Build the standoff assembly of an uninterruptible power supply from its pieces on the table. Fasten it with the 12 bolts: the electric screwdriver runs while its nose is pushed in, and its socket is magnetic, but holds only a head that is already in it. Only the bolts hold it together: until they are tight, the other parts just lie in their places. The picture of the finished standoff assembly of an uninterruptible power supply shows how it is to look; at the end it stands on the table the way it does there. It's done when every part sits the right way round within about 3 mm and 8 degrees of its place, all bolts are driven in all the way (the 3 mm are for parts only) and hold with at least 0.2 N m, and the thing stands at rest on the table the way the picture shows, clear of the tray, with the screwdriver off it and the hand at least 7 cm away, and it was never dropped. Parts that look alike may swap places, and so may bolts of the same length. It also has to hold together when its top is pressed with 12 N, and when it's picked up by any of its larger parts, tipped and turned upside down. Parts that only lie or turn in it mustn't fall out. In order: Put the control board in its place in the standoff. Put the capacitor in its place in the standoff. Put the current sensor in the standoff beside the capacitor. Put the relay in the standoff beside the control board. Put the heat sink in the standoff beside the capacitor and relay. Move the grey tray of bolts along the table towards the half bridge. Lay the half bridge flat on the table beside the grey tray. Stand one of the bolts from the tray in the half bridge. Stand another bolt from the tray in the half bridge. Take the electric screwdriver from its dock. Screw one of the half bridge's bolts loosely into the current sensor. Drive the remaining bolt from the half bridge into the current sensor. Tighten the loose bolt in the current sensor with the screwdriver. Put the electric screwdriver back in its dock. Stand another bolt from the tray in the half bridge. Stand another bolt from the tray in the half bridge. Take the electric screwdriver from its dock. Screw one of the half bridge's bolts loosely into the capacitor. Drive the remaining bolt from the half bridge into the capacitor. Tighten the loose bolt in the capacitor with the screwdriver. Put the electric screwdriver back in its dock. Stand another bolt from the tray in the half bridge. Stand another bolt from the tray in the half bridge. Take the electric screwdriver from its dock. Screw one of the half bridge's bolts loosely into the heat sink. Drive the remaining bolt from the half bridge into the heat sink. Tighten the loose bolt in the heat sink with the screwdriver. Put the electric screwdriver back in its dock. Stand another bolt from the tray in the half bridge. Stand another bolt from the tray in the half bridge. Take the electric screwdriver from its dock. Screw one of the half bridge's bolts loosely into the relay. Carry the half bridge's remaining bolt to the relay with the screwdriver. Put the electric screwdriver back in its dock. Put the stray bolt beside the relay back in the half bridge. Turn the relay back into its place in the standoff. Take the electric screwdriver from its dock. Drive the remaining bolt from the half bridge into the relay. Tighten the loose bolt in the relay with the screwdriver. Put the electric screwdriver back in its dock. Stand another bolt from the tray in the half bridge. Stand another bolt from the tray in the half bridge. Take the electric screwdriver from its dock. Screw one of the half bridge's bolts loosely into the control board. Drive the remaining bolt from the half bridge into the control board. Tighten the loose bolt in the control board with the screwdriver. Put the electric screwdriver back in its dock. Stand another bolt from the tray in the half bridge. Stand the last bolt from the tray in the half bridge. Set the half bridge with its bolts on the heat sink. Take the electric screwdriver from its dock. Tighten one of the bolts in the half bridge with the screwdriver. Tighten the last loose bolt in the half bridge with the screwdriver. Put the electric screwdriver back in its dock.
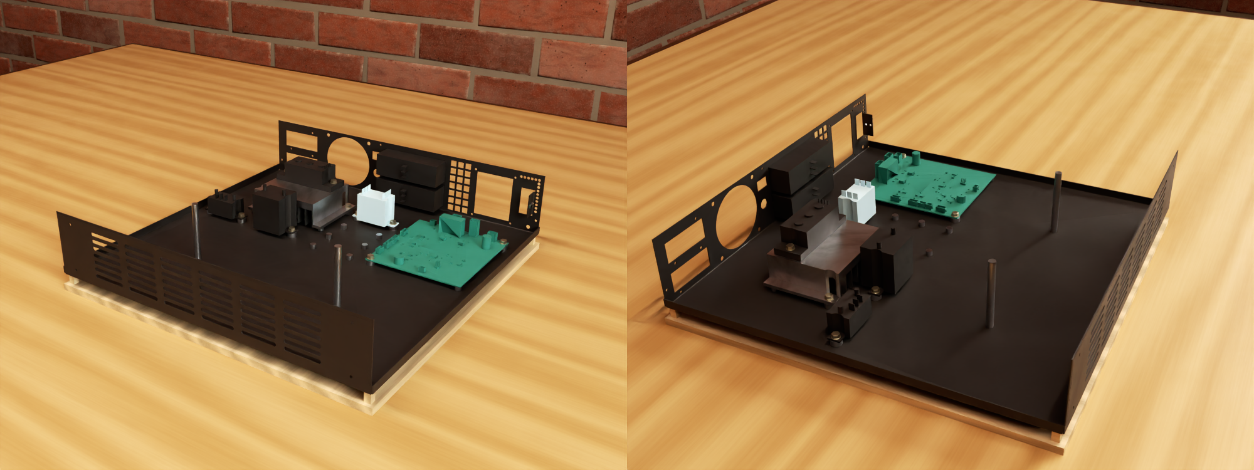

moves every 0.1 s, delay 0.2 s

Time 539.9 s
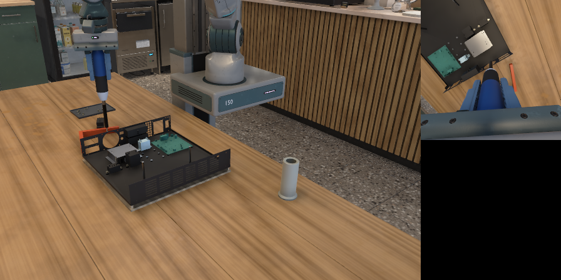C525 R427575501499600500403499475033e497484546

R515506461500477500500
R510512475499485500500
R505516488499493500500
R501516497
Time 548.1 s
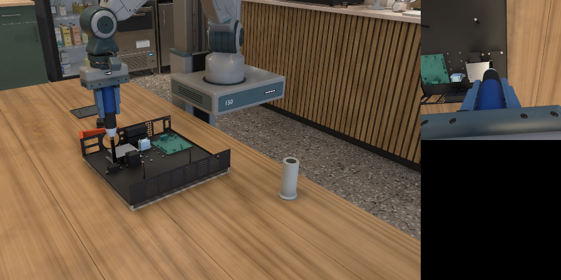C525 R434592482500600499421499439033e494494533

R500499500
hold
hold
hold
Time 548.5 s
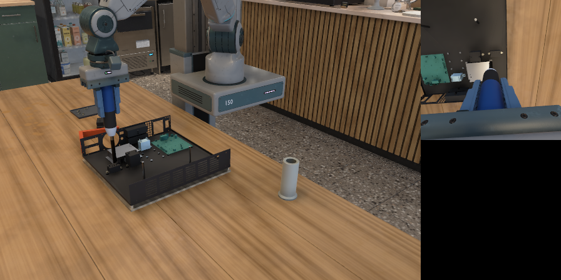C525 R434592482500600499421500439033e494494534

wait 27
R500499500
R500498500
R500496500
R500494500
R499492499
R499491498
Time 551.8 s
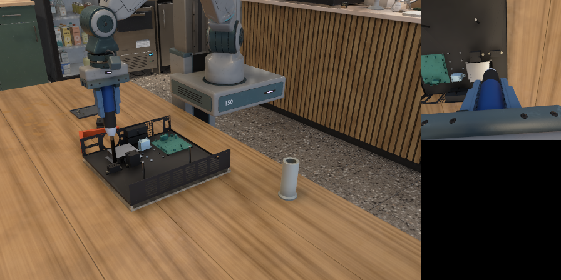C525 R434592482500600499421500439033e494494534

R499491498
R499489500
R500482501e504496503
R499476501
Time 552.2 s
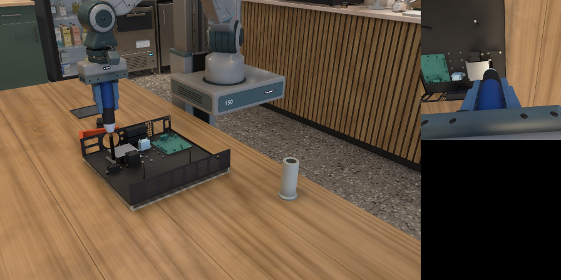C525 R434589481500600499421499439033e494493534

R498472502500502500500
R496473507500506500500
R494475516500512500500
R492477524500518500500
